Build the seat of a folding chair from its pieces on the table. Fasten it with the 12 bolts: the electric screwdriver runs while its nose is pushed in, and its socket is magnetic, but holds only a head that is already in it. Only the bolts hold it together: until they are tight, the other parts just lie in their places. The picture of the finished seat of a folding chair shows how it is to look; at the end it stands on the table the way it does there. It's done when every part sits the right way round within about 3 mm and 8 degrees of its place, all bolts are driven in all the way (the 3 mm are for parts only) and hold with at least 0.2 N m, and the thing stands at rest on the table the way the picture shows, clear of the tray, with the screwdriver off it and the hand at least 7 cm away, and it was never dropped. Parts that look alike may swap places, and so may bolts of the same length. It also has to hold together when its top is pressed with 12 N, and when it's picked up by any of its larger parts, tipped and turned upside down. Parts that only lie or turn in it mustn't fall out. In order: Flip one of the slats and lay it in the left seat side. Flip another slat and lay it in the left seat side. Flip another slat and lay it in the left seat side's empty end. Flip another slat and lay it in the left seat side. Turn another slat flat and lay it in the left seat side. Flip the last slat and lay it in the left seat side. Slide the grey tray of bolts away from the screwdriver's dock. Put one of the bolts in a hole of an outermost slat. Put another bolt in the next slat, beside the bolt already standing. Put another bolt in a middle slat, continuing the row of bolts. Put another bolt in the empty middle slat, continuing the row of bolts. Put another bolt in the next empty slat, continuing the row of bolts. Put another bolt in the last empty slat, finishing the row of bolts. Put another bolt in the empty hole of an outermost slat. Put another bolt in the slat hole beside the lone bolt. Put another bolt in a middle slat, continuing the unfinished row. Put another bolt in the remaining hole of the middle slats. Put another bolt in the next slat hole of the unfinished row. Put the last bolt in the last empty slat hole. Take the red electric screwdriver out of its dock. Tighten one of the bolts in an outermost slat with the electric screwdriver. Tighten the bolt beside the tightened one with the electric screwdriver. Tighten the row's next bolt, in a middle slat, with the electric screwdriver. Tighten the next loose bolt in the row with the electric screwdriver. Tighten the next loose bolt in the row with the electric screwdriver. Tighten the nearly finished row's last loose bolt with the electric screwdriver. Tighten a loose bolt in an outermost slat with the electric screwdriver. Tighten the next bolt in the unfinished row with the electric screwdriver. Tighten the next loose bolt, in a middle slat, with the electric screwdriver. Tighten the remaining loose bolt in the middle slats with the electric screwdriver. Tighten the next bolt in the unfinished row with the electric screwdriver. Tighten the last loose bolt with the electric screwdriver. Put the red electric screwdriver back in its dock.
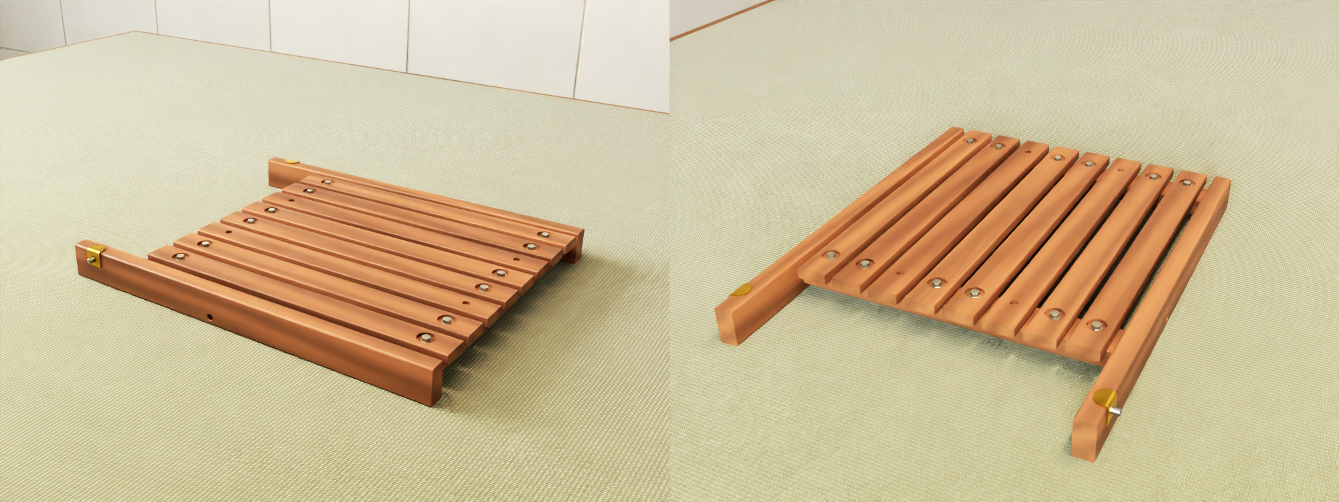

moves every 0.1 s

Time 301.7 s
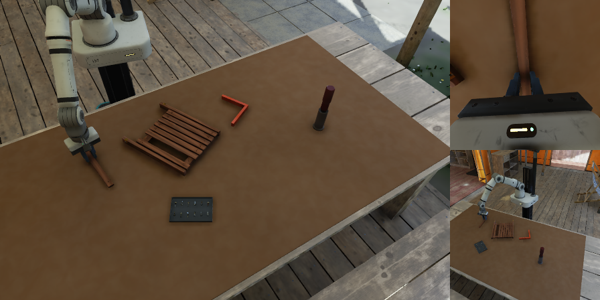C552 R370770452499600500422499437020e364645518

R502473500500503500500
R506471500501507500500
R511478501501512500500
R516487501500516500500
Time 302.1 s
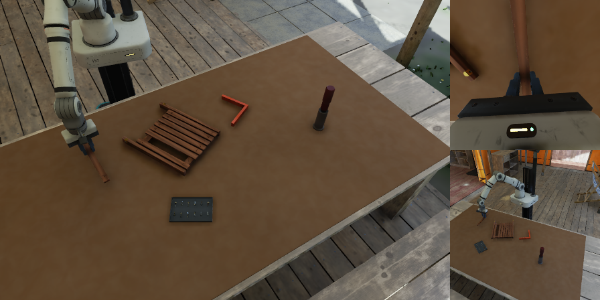C552 R372759452499600501417500445020e365639522

R519495501500518500500
R521497501500519499500
R520498501500519499500
R520498501500519500500
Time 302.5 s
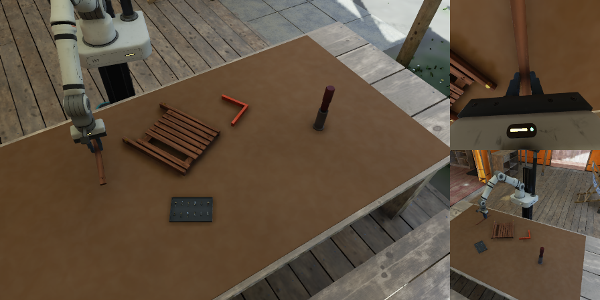C552 R381757453500600501405500469020e369639523

R520498501500519500500
R519497500500519500500
R519497501500519500500
R519498501500519500500
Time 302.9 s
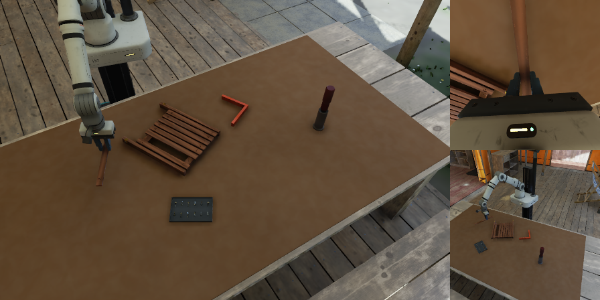C552 R389756453499600501400499497020e373639523

R520498501499519499500
R519498501499519499500
R518497501500519500500
R519497501500519500500
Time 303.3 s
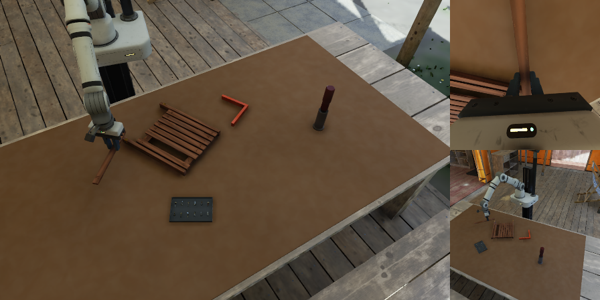C552 R397756454500600501403500526020e378640524

R519498501500519500500
R519499502500519500500
R519499501500518500500
R518499501500518500500
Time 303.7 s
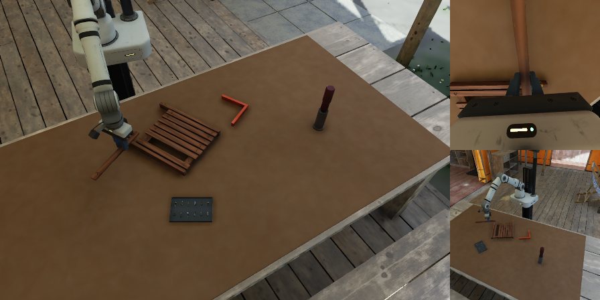C552 R405755454500600500414499551020e382641525

R518499501500519499500
R519498501500519499500
R519497501500519500500
R519497501500519500500
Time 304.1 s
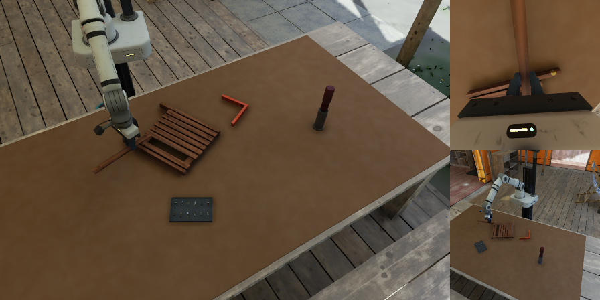C552 R413754454500600501432500573020e386642525

R519498501500519500500
R519499501500519500500
R519499501500519500500
R519498501500519500500
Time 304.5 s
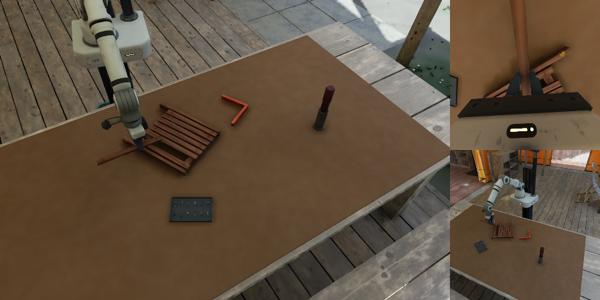C552 R421754455500600501455499589020e390644526

R520498501500519500500
R520498501500519500500
R520498502500519499500
R520498501499519499500
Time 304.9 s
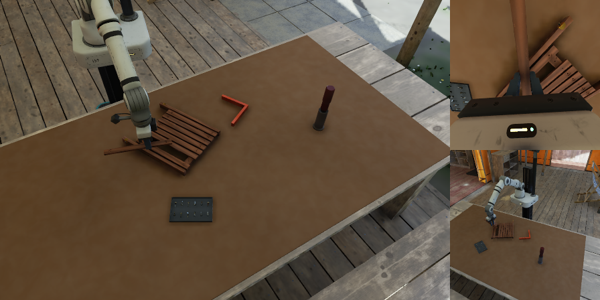C552 R430753455500600501482499598020e394646526

R519498501500519500500
R518498500500519500500
R518498501500519500500
R518496501500518500500
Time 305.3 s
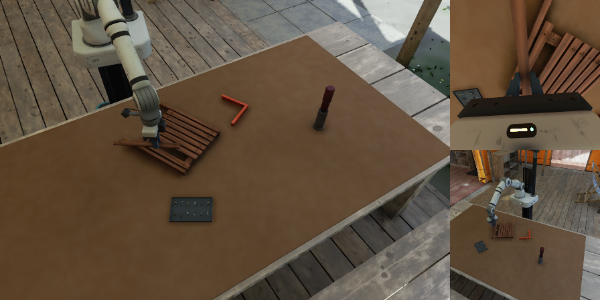C552 R438752455500600500510500599020e398649527

R519497501500518500500
R519498501500519500500
R518500501500519500500
R519502502500519500500
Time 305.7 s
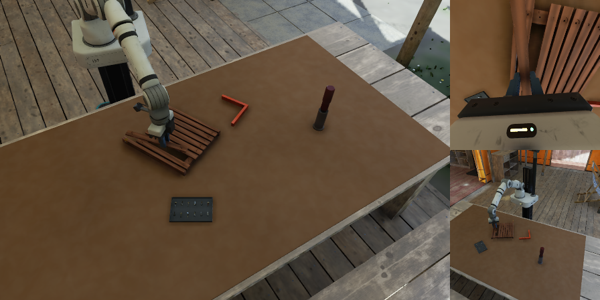C552 R446752456500600500537500593020e402652527

R517510501499516500500
R513519501499512500500
R507524501500507500500
R503522499500503500500
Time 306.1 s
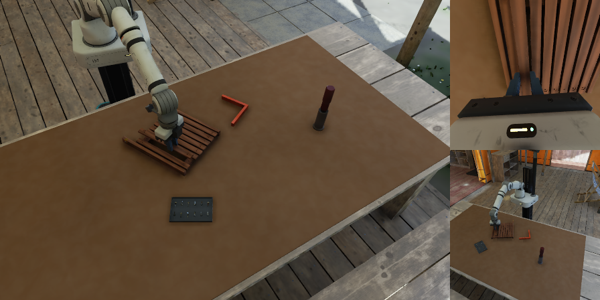C552 R451758456500600500554500584020e406658526

R500515500
R499506500
hold
hold
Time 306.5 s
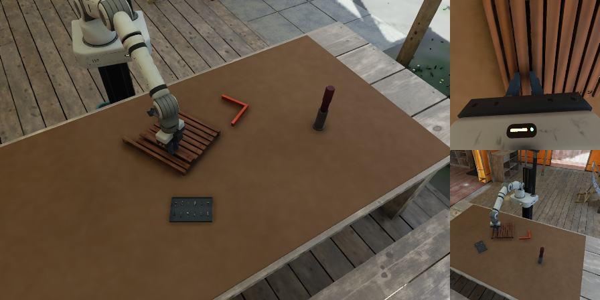C552 R451762456500600500554500584020e407661525

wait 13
R500500500
R501502501500501499500
R501505501
R501505501
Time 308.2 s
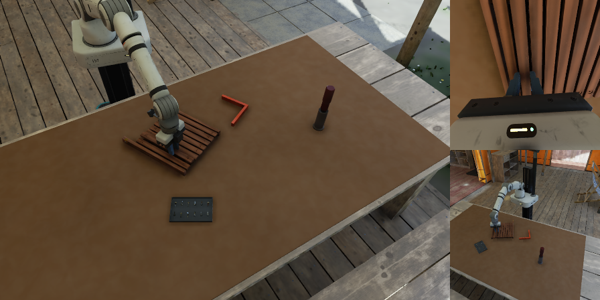C552 R452764456501600500555500584020e407661525

R500504500
R500503500
R500503500
hold
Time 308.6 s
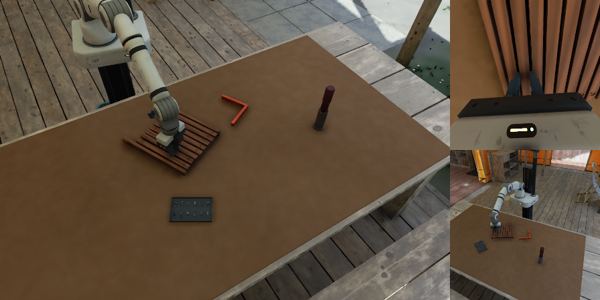C552 R452765456501600500555500584020e407662525

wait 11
R500500500500500500514
R500500500500500500504
hold
hold
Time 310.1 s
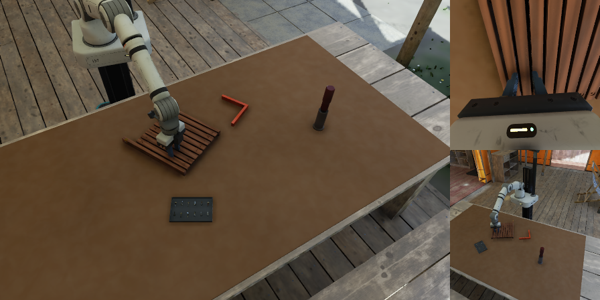C552 R452765456501600500555500584033e407662525

hold
hold
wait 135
R500499500
R500492500
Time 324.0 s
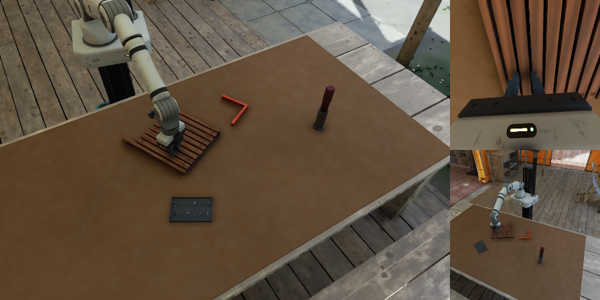C552 R452765456501600500555500584024e407662525

R500483500
R500472501
R500466501
R500466500
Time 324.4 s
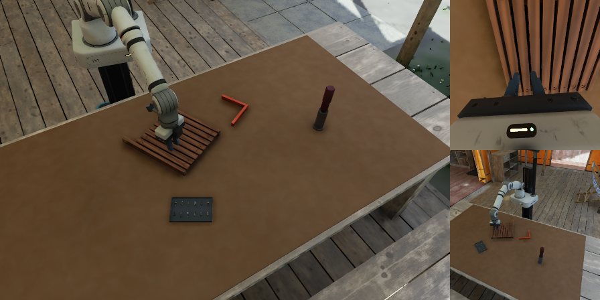C552 R452755456501600500555500584024e406656527

R500472500
R500483500
R500493500
hold
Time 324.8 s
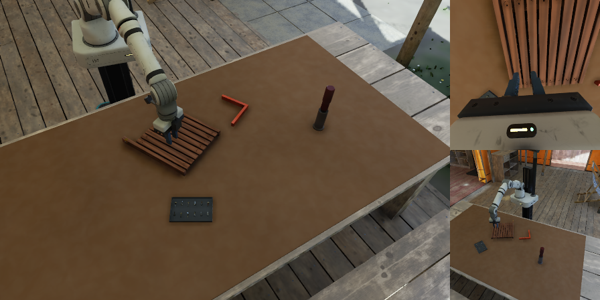C552 R452747456501600500555500584024e405653528

hold
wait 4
B500500498
R495500497500501500500 B500500488
R484500491500503500500 B500500473
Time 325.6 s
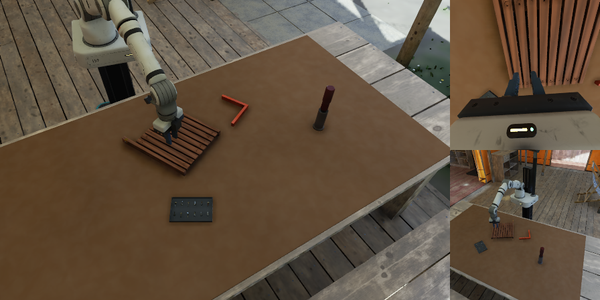C552 R451747455501600500556500583024e404653528

R469500482500505500500 B500500454
R458500477500507500500 B499499436
R452500478500508500500 B499498421
R452499482500507500500 B499496409
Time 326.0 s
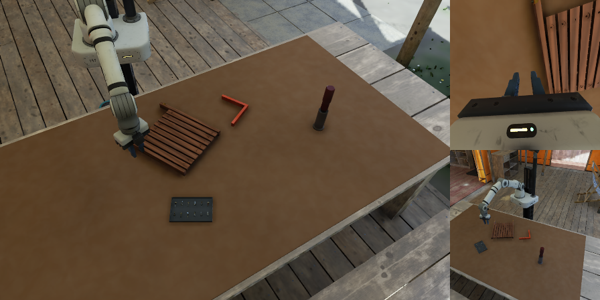C552 R415747438500600500572500570024e386652519

R456499488500506500500 B500494404
R468500494500504500500 B500492403
R482500498500502500500 B501488409
R498500501500500500500 B501486417
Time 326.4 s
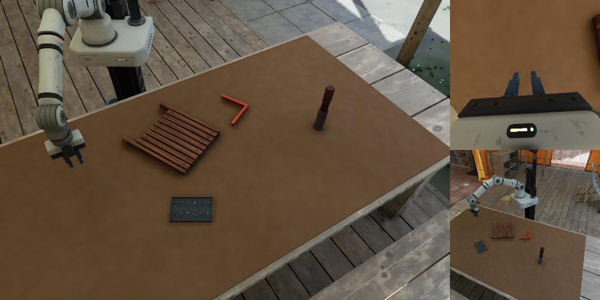C552 R365747428501600500588499548024e360652514

R510500503500498500500 B502483429
R523500502500496500500 B503480448
R538501501500493500500 B503479470
R550500501500492501500
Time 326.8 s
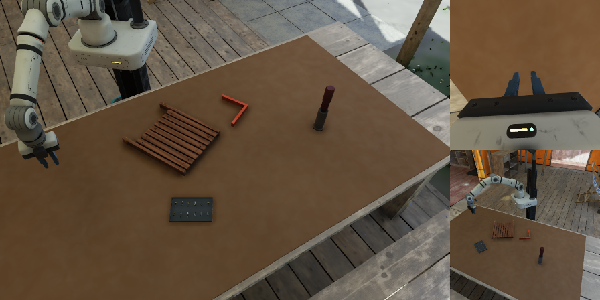C552 R350747428501600500591499541024e352651514

R549498502499492501500
R537499502500494500500
R522499502500496500500
R511500500
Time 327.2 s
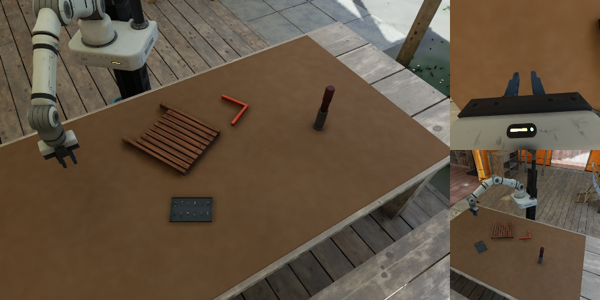C552 R365747428500600500587500549024e360651514

R505500500
hold
hold
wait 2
B500500500
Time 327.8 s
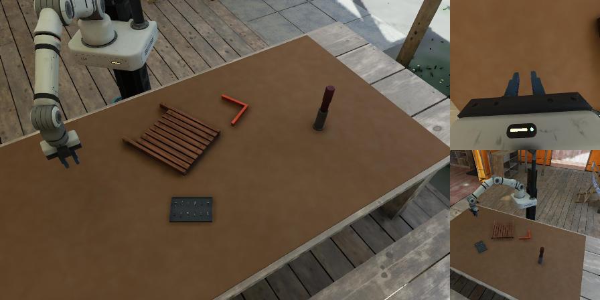C552 R367747428500600500587500549024e361651514

hold
hold
hold
hold
hold
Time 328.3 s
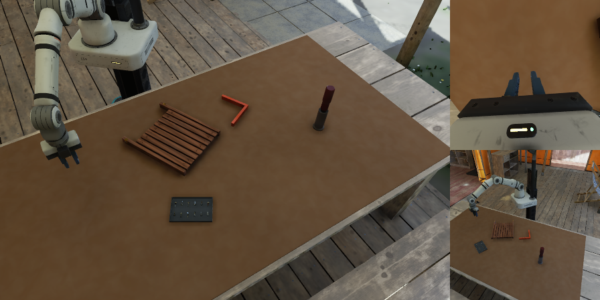C552 R367747428500600500587500549024e361651514

B504500501
R501500500 B509500502
R503501499 B514500504
R505500500500499500500 B520500507
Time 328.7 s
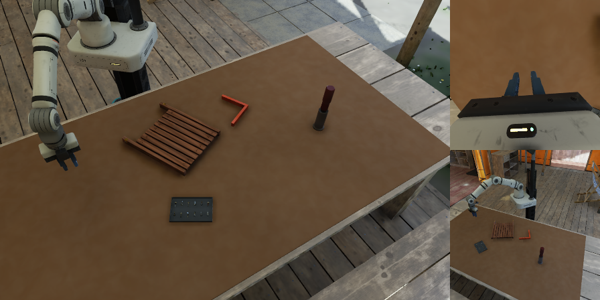C552 R366747425500600500587500549024e360651510

R507499501 B525500511
R509500500500499500500 B530500514
R510500501500498500500 B535501518
R511500501500498500500 B539501522
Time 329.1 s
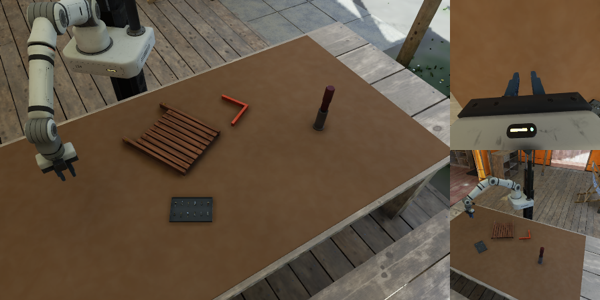C552 R368747413500600499586500551024e360651498

R512500501500498500500 B542502525
R512500501 B544503527
R510500500500499500500 B546505527
B548505525
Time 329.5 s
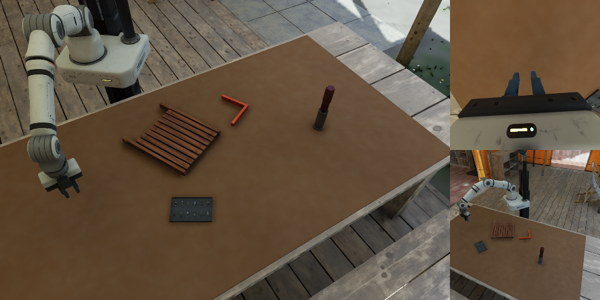C552 R376747396500600499583500556024e363651481

B549506521
R495501499500501500500 B548507517
R492500498 B547507512
R489499497500502500500 B545508505
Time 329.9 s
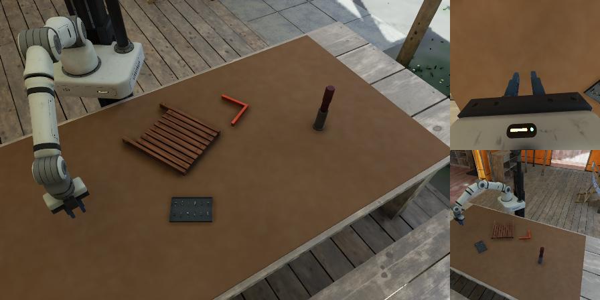C552 R384747380500600499580500561024e366651462

R485500496500503500500 B542508499
R483500498500503500500 B538509495
R486499498500502500500 B534509492
R490499498500502500500 B530509491
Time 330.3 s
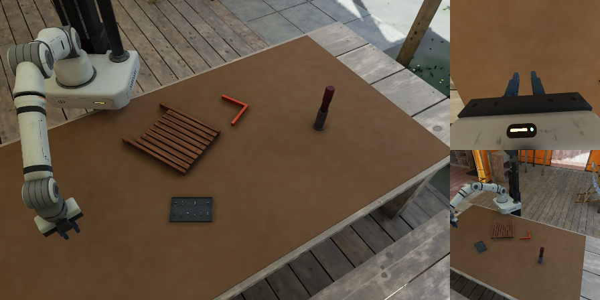C552 R384747361500600500579500561024e365651445

R494499499 B525509490
R496499500500501500500 B519510488
R496499501 B513510486
R495499500500501500500 B507510485
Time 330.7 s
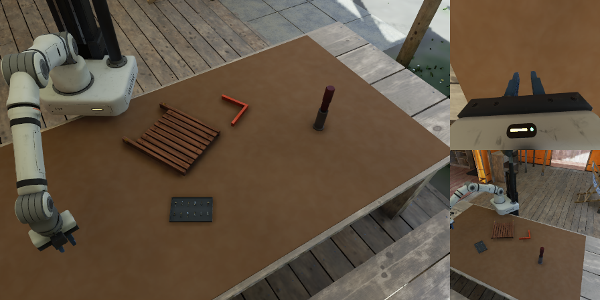C552 R383747352500600500580500561024e365652436

R496499500
hold
R503499502
R507500502500499500500
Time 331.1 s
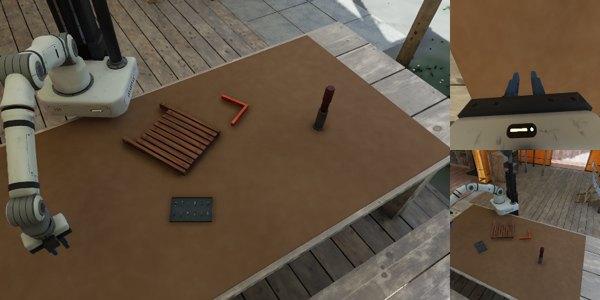C552 R379747351500600500581500559024e363652435

R508500502500498500500
R506499502
R504499501
hold
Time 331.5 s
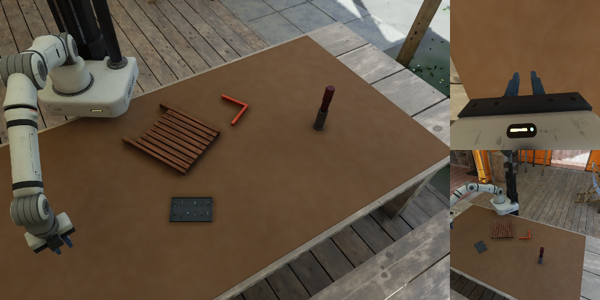C552 R382747351500600500580500560024e364652435

R501500501
hold
R500499500 B500500500
hold
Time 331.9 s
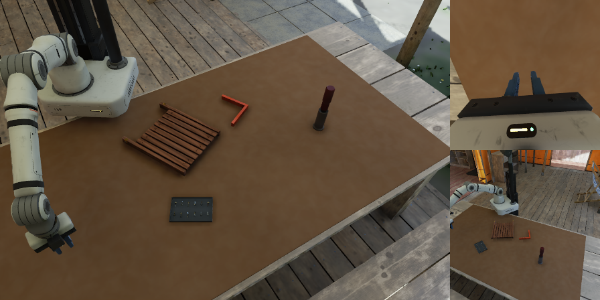C552 R382747351500600500580500560024e364652435

hold
hold
hold
hold
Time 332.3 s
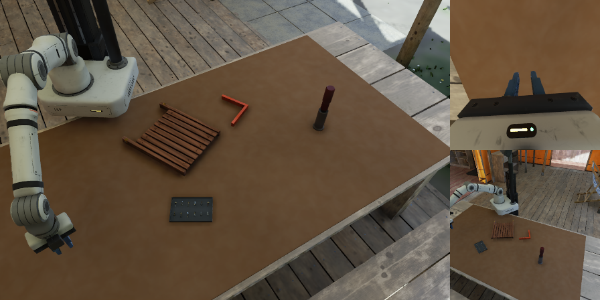C552 R382747351500600500580500560024e364652435

hold
hold
R500500500
hold
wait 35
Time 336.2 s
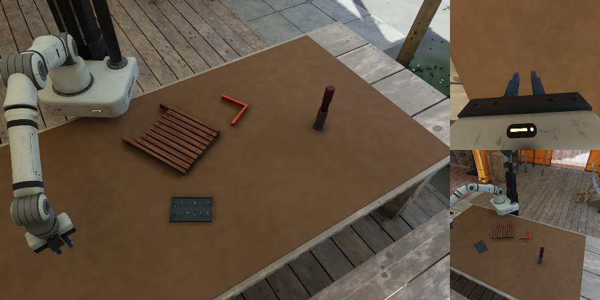C552 R382747351500600500580500560024e364652435

R503500502500499500540
R512501507500496500540
R523501512500493500540
R533502517500490500540
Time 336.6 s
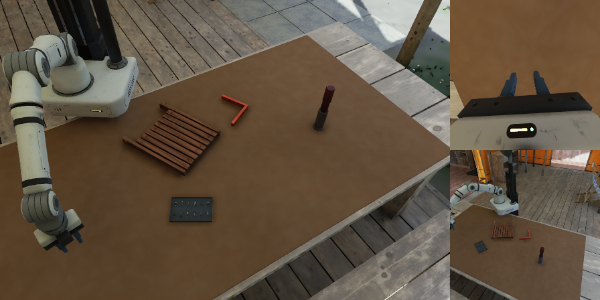C552 R388748355500600500576500565040e367650436

R540502520500488500540
R543503523500487500540
R545503523500487500540
R545502523500487500540
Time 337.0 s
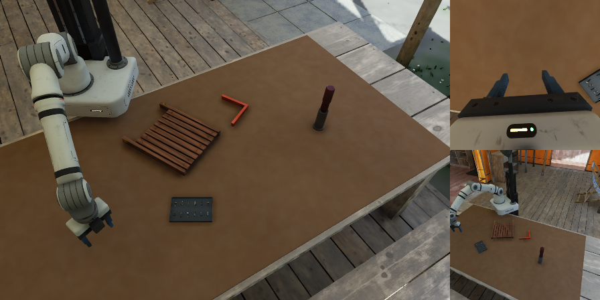C552 R407749364500600500562500578076e376648441

R545501524500487500538
R545501524500487500500
R545502524500487500500
R545503524501487500500
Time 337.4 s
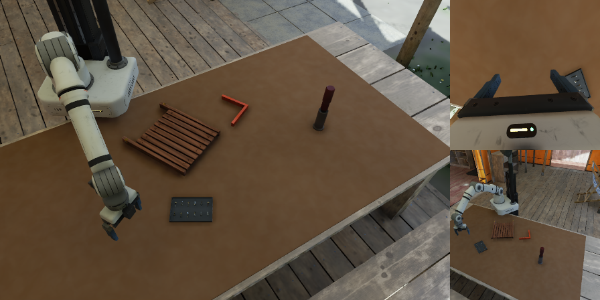C552 R426750374500600500546500589110e386647446

R544504523501487499500
R544504523500487499500
R543504523500487500500
R544503524500487500500
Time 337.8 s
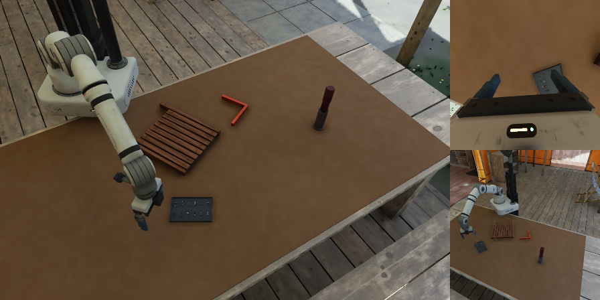C552 R445751384500600500528500596110e396649450

R544503523500487500500
R544502522500487500500
R543503521500487500500
R539508520500488499500
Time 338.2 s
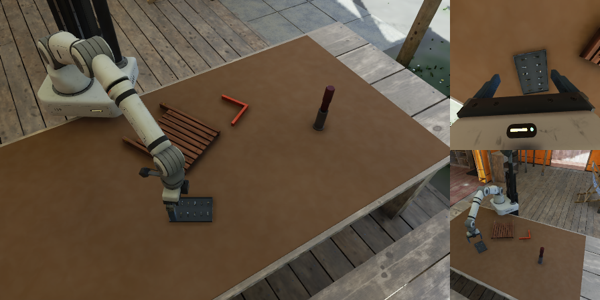C552 R463753393500600500509500600110e406654455

R532514516500491499500
R521520511501494500500
R512523507501496500500
R505522503
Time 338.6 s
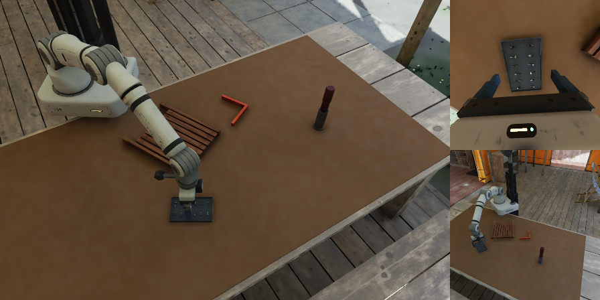C552 R471762398500600501500499600110e412661457

R501517501
R500509500
hold
hold
hold
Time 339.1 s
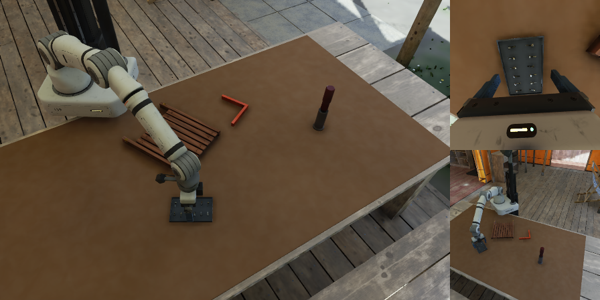C552 R471765398500600501500499600110e413664456

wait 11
R500501500
R500504500
R500506499
R500506498
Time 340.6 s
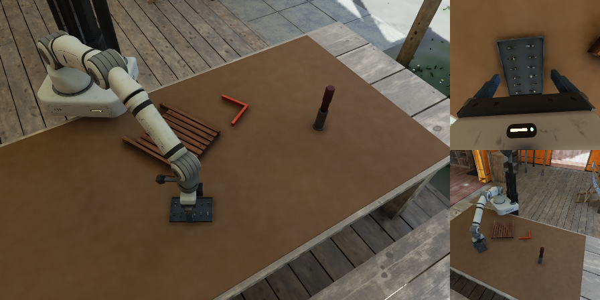C552 R471766398500600501500499600110e413665456

R500505498
R500506499
R500506499
R499505499
